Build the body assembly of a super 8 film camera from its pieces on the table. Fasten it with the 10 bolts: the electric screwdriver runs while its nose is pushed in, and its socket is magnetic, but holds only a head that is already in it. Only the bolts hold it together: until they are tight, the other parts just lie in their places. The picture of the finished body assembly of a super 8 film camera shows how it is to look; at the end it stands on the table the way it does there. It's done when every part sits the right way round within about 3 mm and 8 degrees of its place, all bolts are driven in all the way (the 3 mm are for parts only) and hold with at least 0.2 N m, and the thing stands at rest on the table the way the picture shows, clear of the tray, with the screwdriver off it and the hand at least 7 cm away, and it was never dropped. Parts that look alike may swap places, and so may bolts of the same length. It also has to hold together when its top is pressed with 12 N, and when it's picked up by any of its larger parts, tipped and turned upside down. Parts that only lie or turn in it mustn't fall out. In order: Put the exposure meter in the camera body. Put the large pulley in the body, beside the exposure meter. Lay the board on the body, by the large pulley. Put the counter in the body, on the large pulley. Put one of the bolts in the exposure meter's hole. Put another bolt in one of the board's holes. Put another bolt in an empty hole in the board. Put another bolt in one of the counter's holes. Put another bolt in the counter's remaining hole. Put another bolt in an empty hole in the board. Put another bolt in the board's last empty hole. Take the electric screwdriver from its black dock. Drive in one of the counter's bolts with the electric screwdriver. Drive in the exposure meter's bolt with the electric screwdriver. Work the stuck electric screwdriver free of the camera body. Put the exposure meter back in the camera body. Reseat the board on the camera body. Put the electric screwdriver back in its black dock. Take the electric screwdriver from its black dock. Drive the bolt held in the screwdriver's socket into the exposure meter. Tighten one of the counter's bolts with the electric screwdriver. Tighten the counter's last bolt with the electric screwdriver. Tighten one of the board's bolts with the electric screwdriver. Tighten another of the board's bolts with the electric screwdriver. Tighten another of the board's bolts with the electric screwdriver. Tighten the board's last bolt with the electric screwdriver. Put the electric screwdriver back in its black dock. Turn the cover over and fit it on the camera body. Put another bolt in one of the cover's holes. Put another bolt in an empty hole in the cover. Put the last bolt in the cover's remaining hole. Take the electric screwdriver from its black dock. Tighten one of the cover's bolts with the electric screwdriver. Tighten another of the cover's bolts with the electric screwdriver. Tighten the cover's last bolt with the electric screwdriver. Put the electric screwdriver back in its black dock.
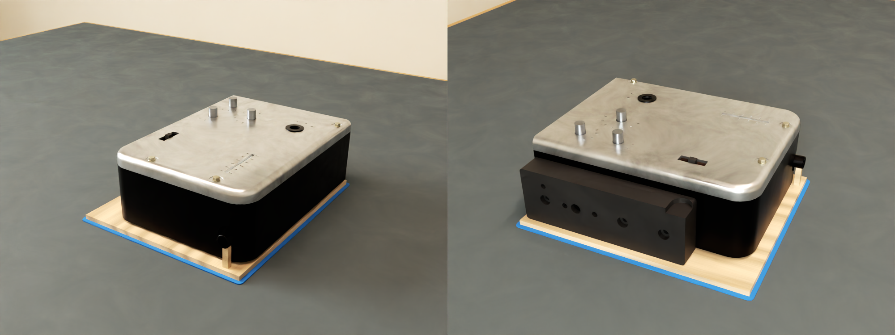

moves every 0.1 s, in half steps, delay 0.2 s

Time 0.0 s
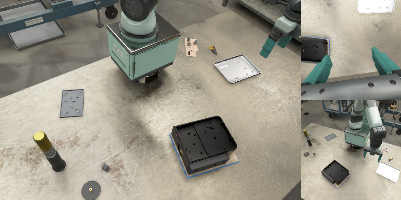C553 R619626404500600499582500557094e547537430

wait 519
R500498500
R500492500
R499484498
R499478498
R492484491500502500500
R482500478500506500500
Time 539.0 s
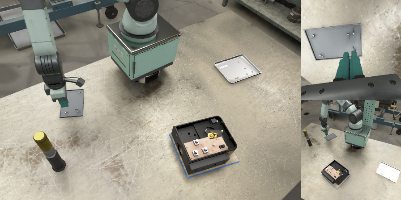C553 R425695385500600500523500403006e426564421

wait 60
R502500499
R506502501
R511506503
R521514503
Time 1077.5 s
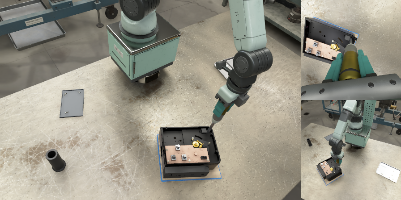C553 R573657357497600499582503557034e547544412

hold
hold
hold
hold
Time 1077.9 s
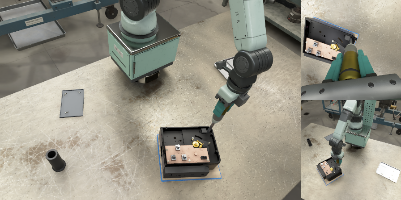C553 R572657357497600499582503557034e547544412

hold
hold
hold
hold
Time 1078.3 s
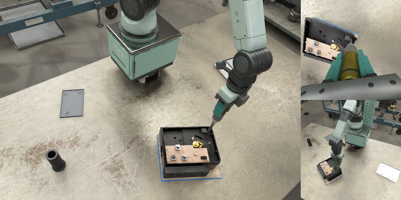C553 R572657357497600499582503557034e547544412

hold
hold
hold
hold
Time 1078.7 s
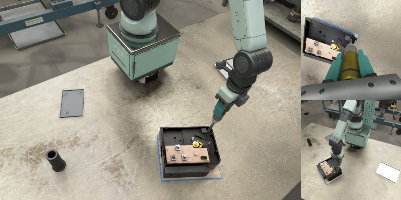C553 R573657357497600499582503557034e547544412

hold
hold
hold
hold
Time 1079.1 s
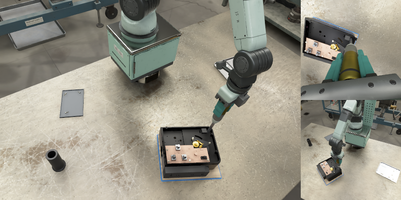C553 R573657357497600499582503557034e547544412

hold
hold
hold
hold
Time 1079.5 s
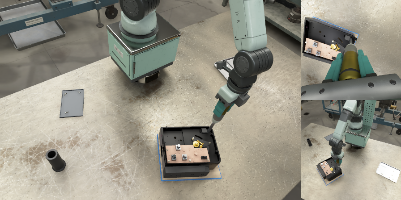C553 R573656357497600499582503557034e547544412

hold
hold
hold
hold
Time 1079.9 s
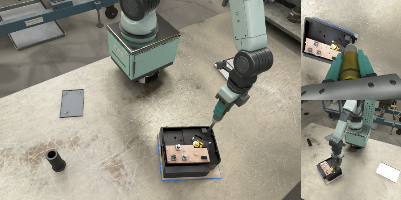C553 R573656357497600499582503557034e547544412

R502516503
hold
hold
hold
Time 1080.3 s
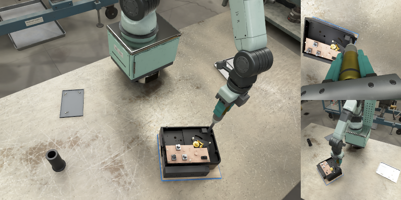C553 R573656357497600499582503557034e547544412

hold
hold
hold
hold
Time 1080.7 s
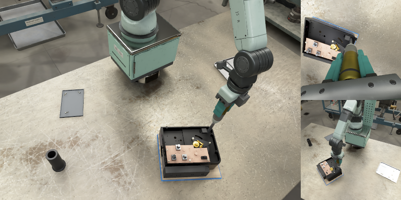C553 R573656357497600499582503557034e547544412

hold
hold
hold
hold
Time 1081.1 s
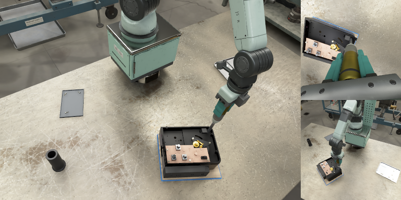C553 R573656357497600499582503557034e547544412

hold
hold
hold
hold
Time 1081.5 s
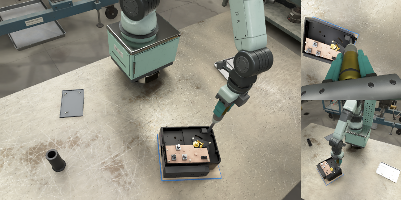C553 R573656357497600499582503557034e547544412

hold
hold
hold
hold
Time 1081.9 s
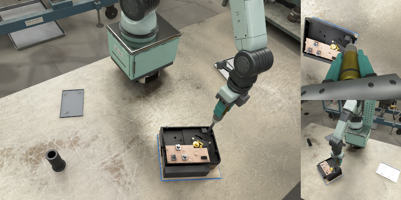C553 R573656357497600499582503557034e547544412

hold
hold
hold
hold
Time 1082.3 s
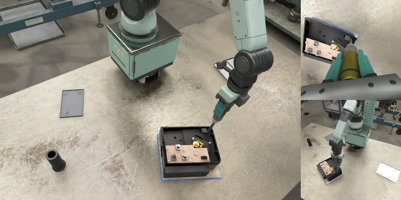C553 R573656357497600499582503557034e547544412

hold
hold
hold
R503518505496500505500
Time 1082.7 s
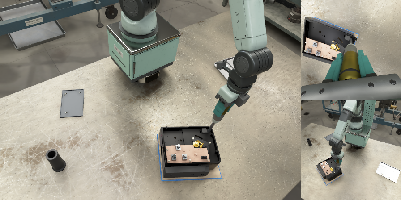C553 R573656357497600499582503557034e547544412

R503520505494500506500
R503520505
R503522505494500506500
R504524507
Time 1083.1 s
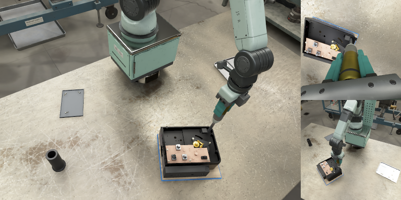C553 R573656357496600499582504557034e547544413

R503524505
hold
hold
hold
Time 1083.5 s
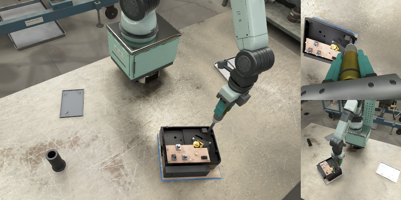C553 R573656357496600499582504557034e548544413

hold
hold
hold
hold
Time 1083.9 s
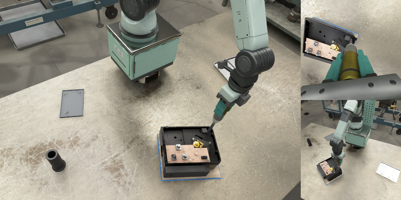C553 R573656357496600499582504557034e548544413

hold
hold
hold
hold
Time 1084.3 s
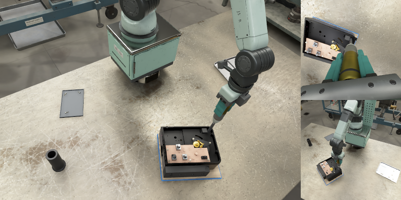C553 R573656357496600499582504557034e548544413

hold
hold
hold
hold
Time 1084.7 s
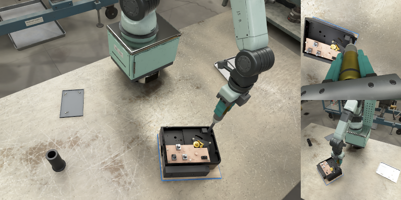C553 R573656357496600499582504557034e548544413

hold
hold
hold
hold
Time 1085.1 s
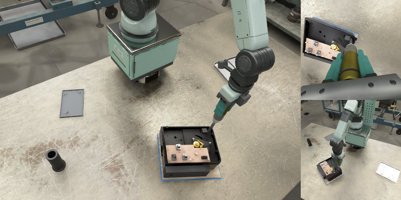C553 R573656357496600499582504557034e548544413

hold
hold
hold
hold
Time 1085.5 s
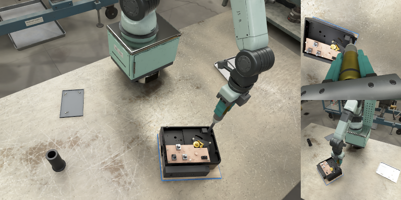C553 R573656357496600499582504557034e548544413

hold
hold
hold
hold
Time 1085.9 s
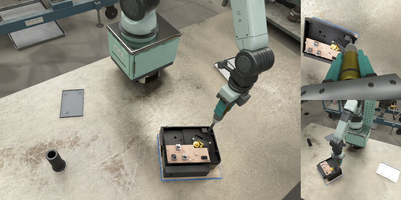C553 R573656357496600499582504557034e548544413

hold
hold
hold
hold
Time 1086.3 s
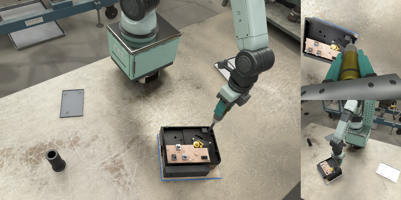C553 R573656357496600499582504557034e548544413

hold
hold
hold
hold
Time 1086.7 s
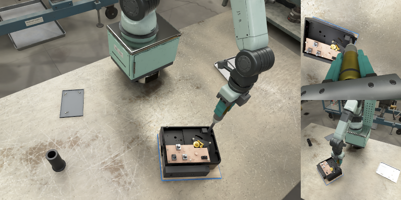C553 R573656357496600499582504557034e548544413

hold
hold
hold
hold
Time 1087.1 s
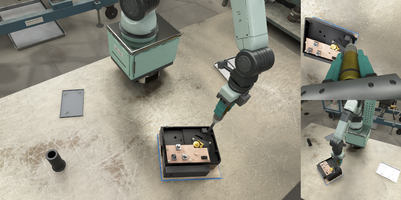C553 R573656357496600499582504557034e548544413

hold
hold
hold
hold
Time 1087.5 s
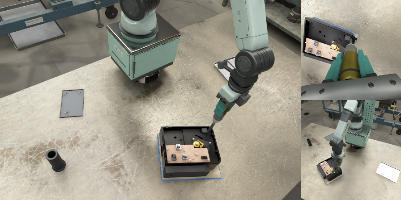C553 R573656357496600499582504557034e548544413

hold
hold
hold
hold
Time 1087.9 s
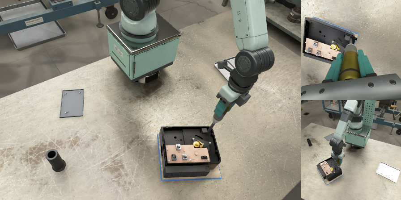C553 R573656357496600499582504557034e548544413

hold
hold
hold
hold
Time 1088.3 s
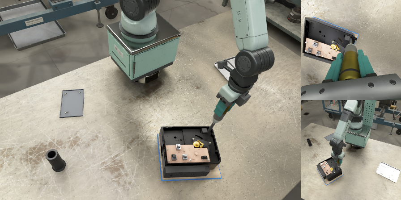C553 R573656357496600499582504557034e548544413

hold
hold
hold
hold
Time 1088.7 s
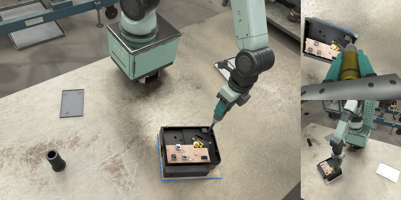C553 R573656357496600499582504557034e548544413

hold
hold
hold
hold
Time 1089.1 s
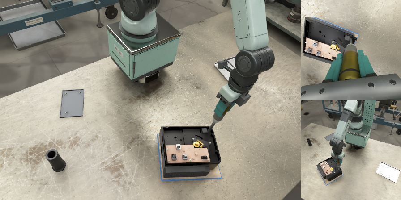C553 R573656357496600499582504557034e548544413

hold
hold
hold
hold
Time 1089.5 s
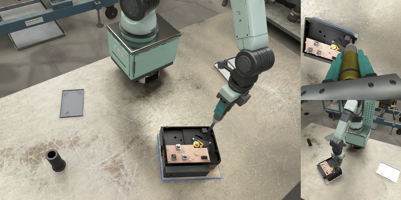C553 R573656357496600499582504557034e548544413

hold
hold
hold
hold
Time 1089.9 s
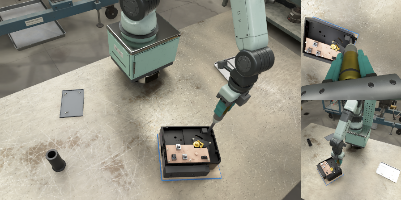C553 R573656357496600499582504557034e548544413

hold
hold
hold
hold
